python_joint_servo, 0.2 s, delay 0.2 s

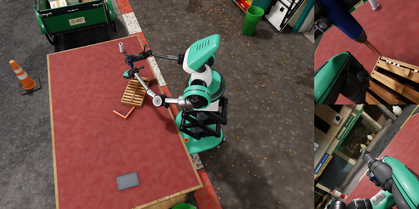R joints 45 30 -21 90 95 -32 41, 666 -94 248, 13 99 5, 99 -13 0, 0, tips 66 95 80, 22 49 84, 5 45 81, -12 41 76, -29 50 78. L joints 73 -2 -48 57 39 -66 4, 666 -85 63, 0 0 -100, -79 61 0, 0, tips 21 -44 81, 17 -48 125, 7 -43 74, -10 -40 66, -22 -39 59. Torso joints 176. Base. Camera 129 1146 1579, 13 -55 -83, -98 -21 -2
right.servo_j([0.791, 0.526, -0.361, 1.577, 1.664, -0.558, 0.708])
right.gripper.move(0.000)
right.move_thumb(0.066, 0.095, 0.080)
right.move_index(0.022, 0.049, 0.084)
right.move_middle(0.005, 0.045, 0.081)
right.move_ring(-0.012, 0.041, 0.076)
right.move_little(-0.029, 0.050, 0.078)
left.servo_j([1.280, -0.030, -0.841, 0.990, 0.682, -1.158, 0.065])
left.gripper.move(0.000)
left.move_thumb(0.021, -0.044, 0.081)
left.move_index(0.017, -0.048, 0.125)
left.move_middle(0.007, -0.043, 0.074)
left.move_ring(-0.010, -0.040, 0.066)
left.move_little(-0.022, -0.039, 0.059)
torso.move(0.176)
base.move(0.000, 0.000, 0.000)

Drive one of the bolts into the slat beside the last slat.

right.servo_j([0.799, 0.522, -0.373, 1.576, 1.649, -0.553, 0.721])
right.move_thumb(0.065, 0.096, 0.080)
right.move_index(0.022, 0.048, 0.080)
right.move_middle(0.005, 0.045, 0.077)
right.move_ring(-0.012, 0.041, 0.072)
left.servo_j([1.276, -0.018, -0.836, 1.001, 0.687, -1.161, 0.058])
left.move_thumb(0.021, -0.044, 0.080)
left.move_index(0.017, -0.049, 0.125)
left.move_little(-0.022, -0.039, 0.060)
